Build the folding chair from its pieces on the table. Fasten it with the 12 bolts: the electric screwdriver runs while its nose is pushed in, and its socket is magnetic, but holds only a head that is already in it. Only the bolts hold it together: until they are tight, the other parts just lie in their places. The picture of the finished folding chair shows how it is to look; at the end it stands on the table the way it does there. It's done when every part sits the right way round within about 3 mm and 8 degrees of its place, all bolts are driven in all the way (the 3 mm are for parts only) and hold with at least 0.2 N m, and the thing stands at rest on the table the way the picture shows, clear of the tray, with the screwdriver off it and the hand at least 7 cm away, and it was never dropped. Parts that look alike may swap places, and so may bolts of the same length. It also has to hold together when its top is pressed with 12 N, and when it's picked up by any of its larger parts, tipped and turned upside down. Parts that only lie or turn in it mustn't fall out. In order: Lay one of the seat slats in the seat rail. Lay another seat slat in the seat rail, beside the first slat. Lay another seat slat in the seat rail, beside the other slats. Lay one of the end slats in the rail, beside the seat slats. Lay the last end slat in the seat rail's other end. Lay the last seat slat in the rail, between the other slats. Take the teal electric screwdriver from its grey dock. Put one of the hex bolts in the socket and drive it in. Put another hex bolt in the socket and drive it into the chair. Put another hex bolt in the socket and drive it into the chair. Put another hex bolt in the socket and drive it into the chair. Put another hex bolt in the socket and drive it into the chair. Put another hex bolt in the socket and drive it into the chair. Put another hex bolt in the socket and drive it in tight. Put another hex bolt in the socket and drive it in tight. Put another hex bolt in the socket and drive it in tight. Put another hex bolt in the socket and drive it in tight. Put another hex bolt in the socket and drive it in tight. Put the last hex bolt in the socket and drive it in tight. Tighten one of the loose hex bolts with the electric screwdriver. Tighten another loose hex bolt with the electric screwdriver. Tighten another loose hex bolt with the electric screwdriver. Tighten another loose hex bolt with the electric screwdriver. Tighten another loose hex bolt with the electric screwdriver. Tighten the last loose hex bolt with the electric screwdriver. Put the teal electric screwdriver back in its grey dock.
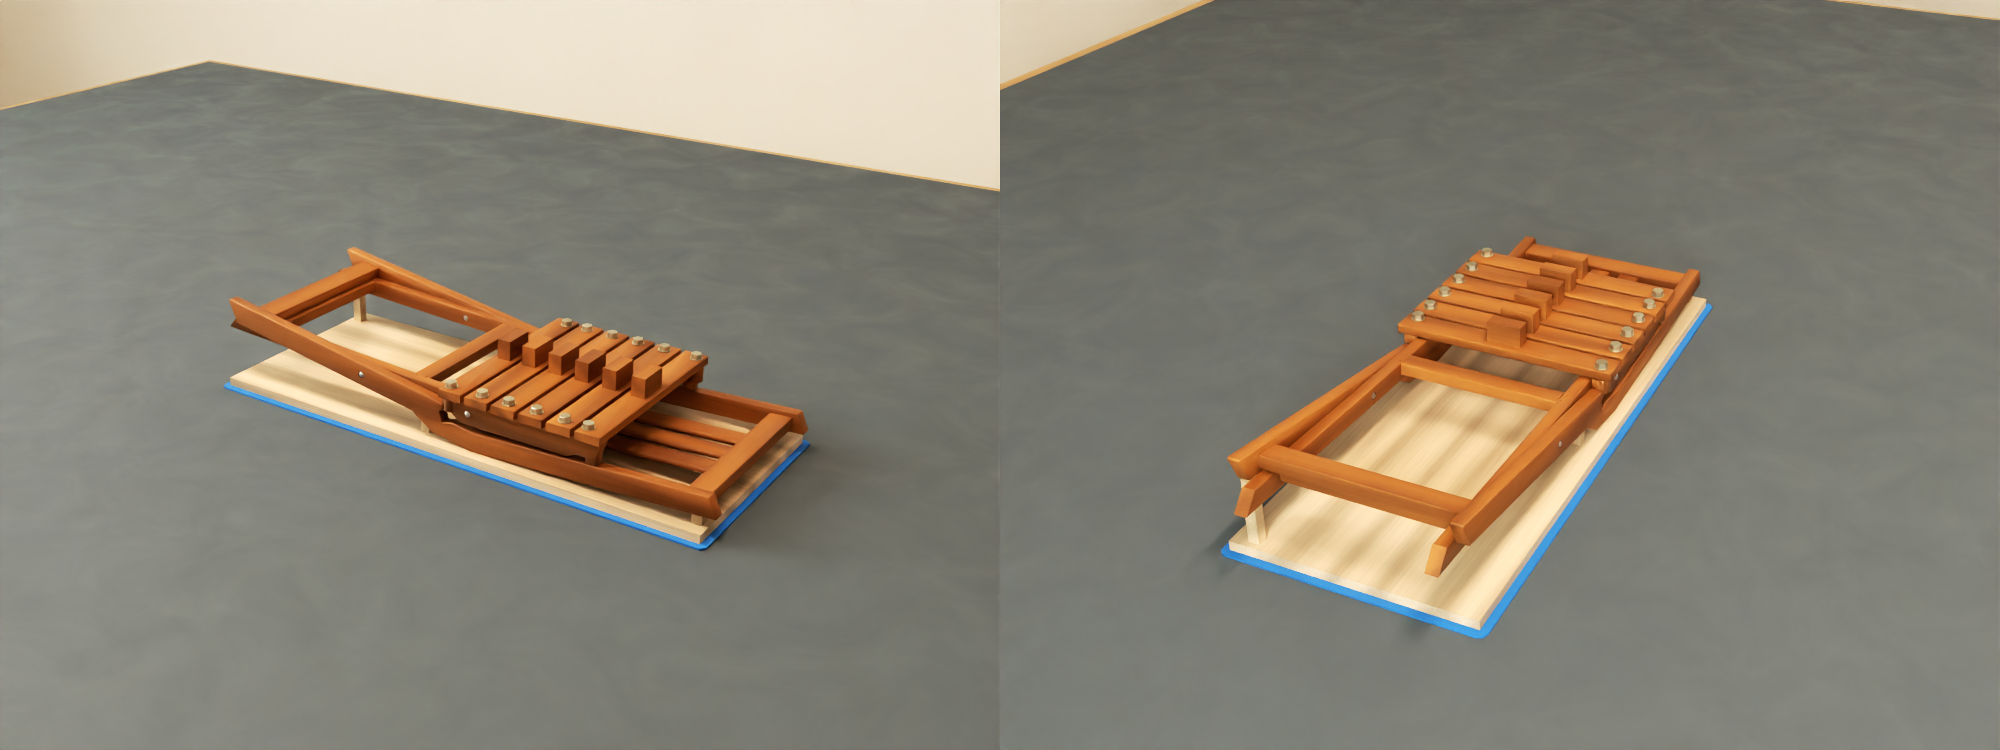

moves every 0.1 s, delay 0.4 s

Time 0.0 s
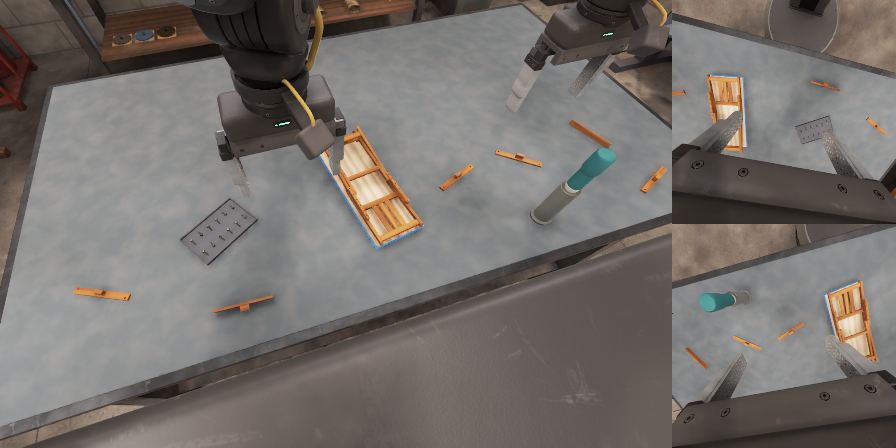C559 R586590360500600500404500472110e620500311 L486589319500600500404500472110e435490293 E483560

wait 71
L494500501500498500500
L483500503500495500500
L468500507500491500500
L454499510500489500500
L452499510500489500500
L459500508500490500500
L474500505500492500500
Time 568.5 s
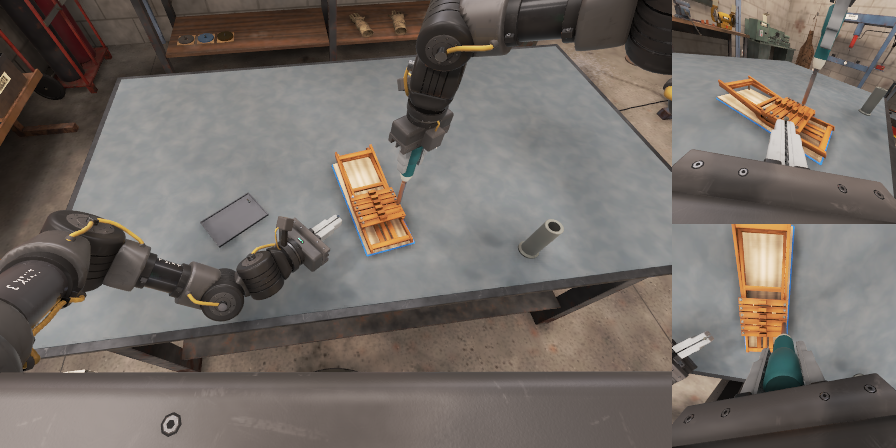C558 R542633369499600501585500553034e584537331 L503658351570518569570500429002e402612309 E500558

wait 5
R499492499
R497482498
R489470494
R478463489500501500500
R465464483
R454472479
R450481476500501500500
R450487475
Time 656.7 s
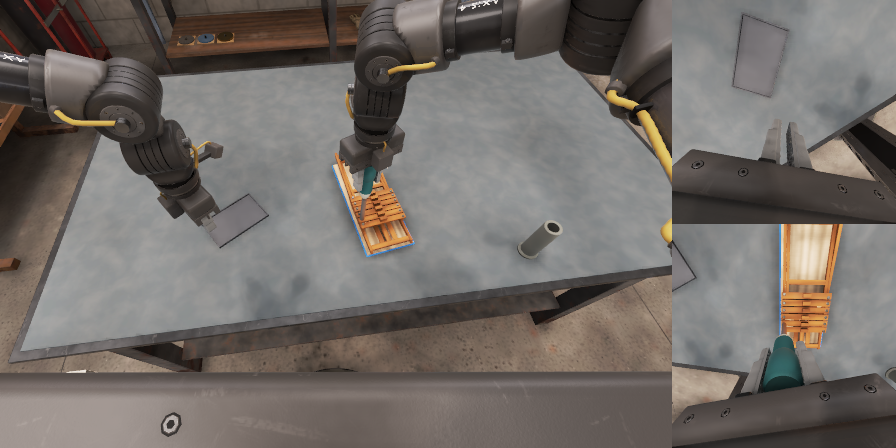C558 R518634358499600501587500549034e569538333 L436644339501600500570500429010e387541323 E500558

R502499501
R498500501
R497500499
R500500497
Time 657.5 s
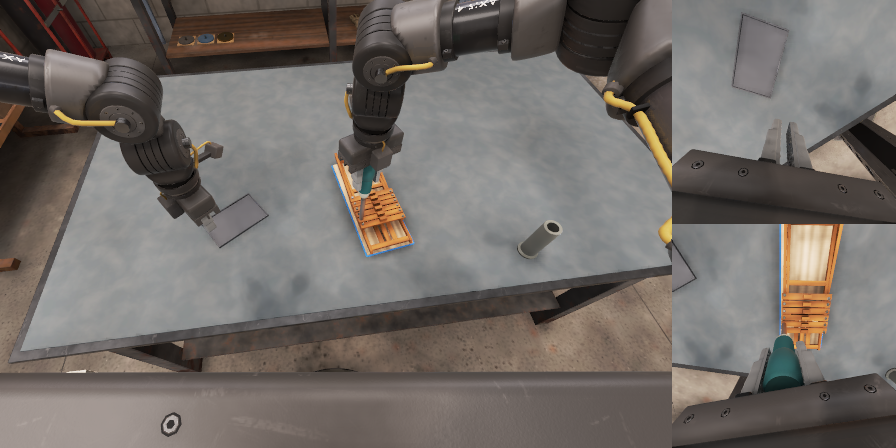C558 R517634358500600501587500549034e568539333 L436644339501600500570500429010e387541323 E500558

R500500500
hold
hold
hold
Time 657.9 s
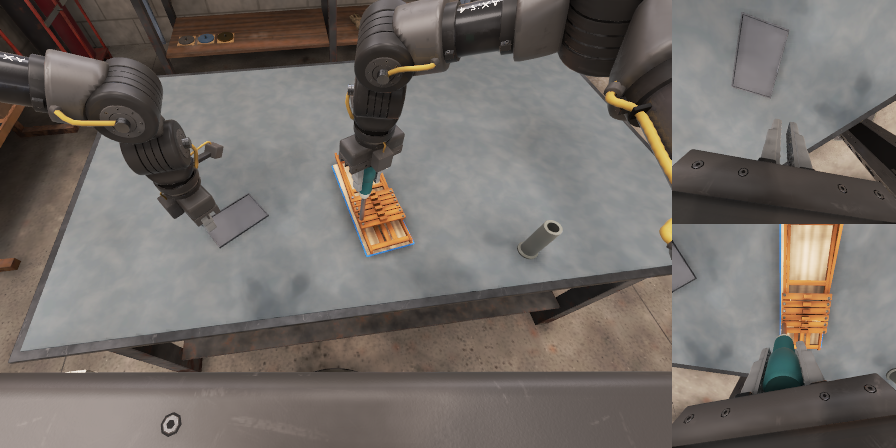C558 R518634358499600501587500549034e569539334 L436644339501600500570500429010e387541323 E500558

hold
hold
hold
hold
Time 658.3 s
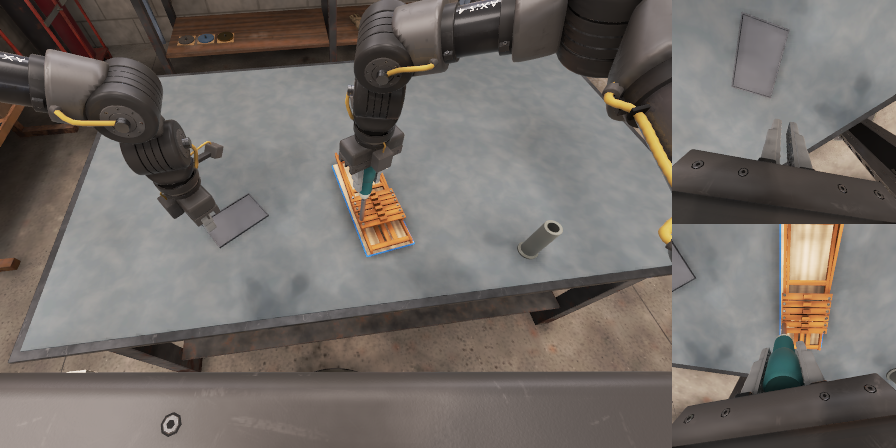C558 R518635358499600501587500549034e568539334 L436644340501600500570500429010e387541323 E500558

hold
hold
hold
hold
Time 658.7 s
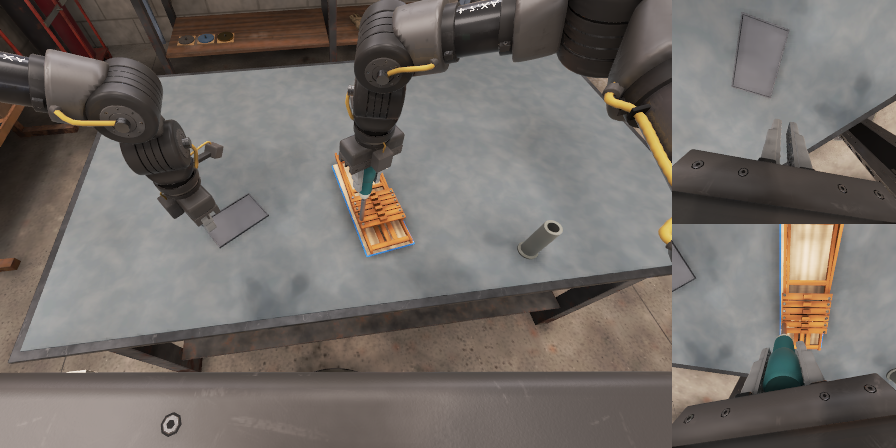C558 R518635358499600501587500549034e568539334 L436644339501600500570500429010e387541323 E500558

hold
hold
hold
R500500500
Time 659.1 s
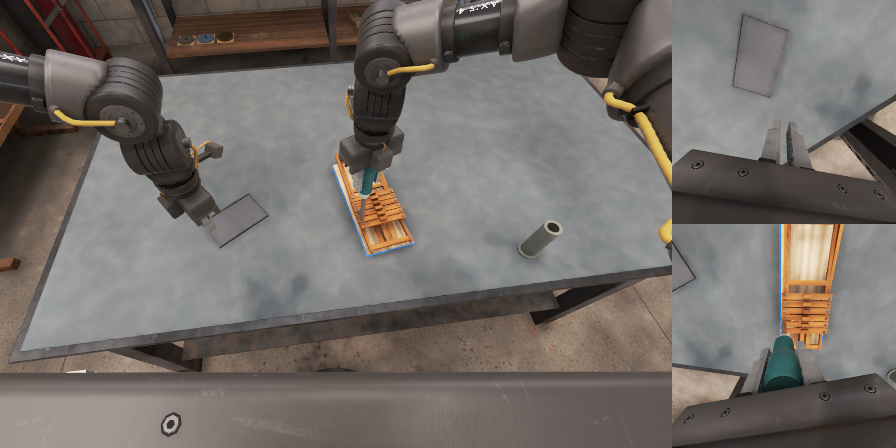C558 R518635358499600501587500549034e568539334 L436644339501600500570500429010e387541323 E500558

R500503499
R501505499
R501506499
R501505500
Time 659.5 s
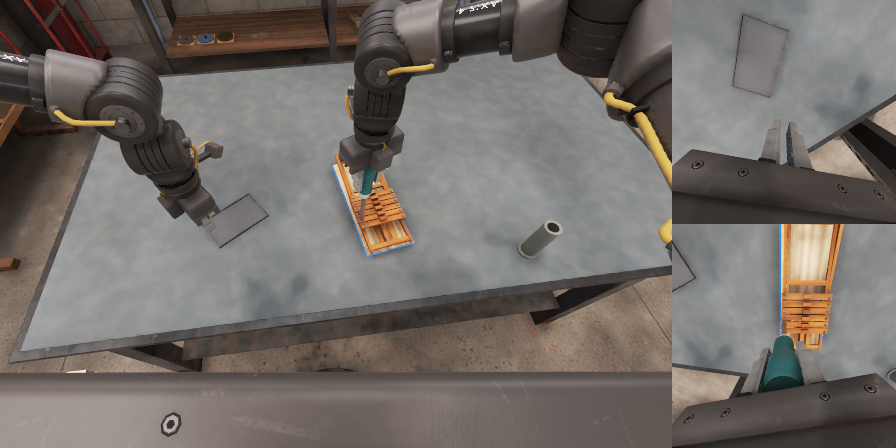C558 R518635358499600501587500549034e568539334 L436644339501600500570500429010e387541323 E500558

hold
hold
hold
hold
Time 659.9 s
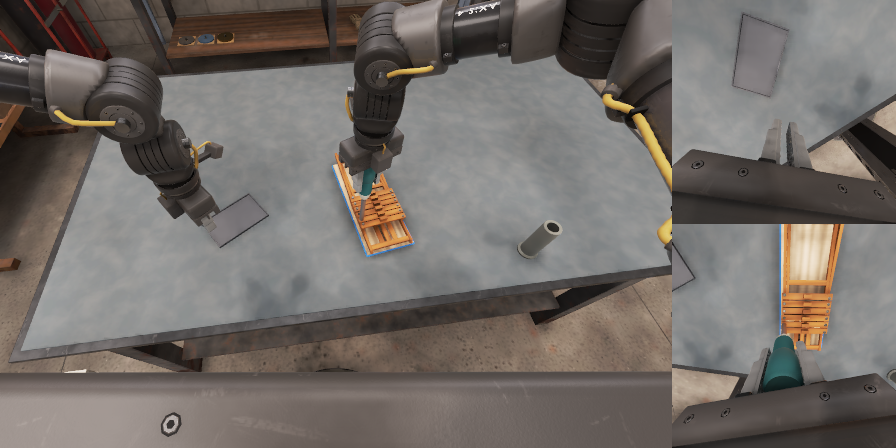C558 R518635358499600501587500549034e569540334 L436644340501600500570500429010e387541323 E500558

R500504499
hold
hold
hold
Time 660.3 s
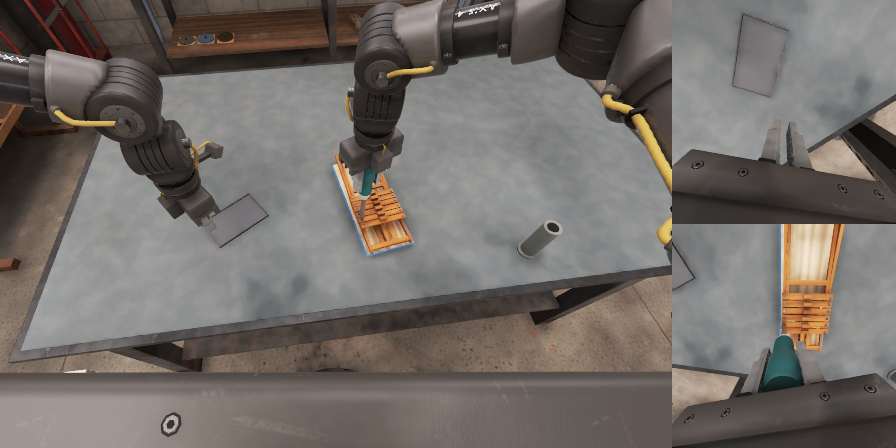C558 R518635358499600501587500549034e568540334 L436644340501600500570500429010e387541323 E500558

hold
R501504500
hold
hold
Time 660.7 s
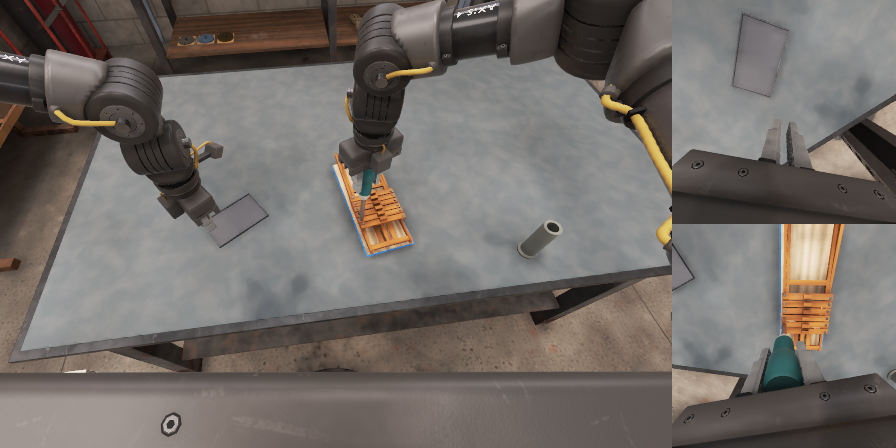C558 R518636358500600502587500549034e568540334 L436644340501600500570500429010e387541323 E500558

hold
hold
hold
R500504499
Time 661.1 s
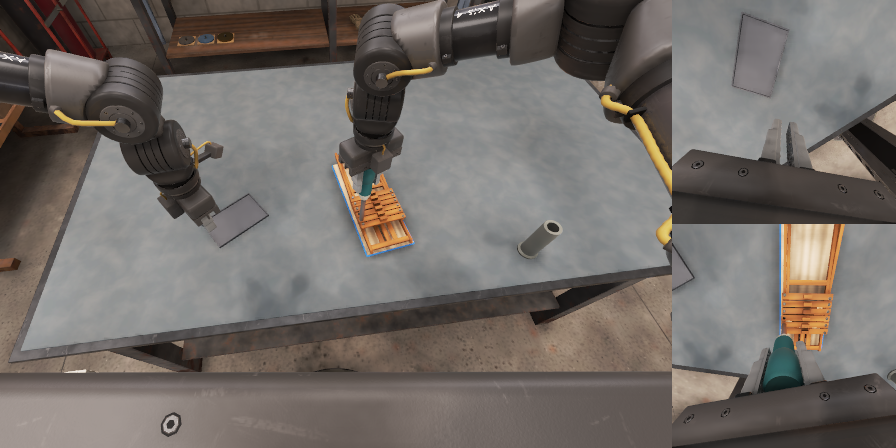C558 R518636358499600501587500549034e568540334 L436644340501600500570500429010e387541323 E500558

hold
hold
hold
hold
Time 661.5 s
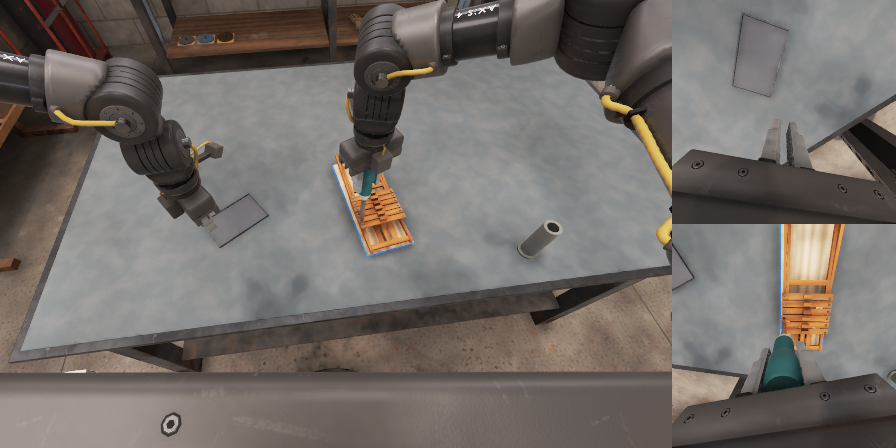C558 R518636358499600501587500549034e568540334 L436644340501600500570500429010e387541323 E500558

hold
hold
hold
hold
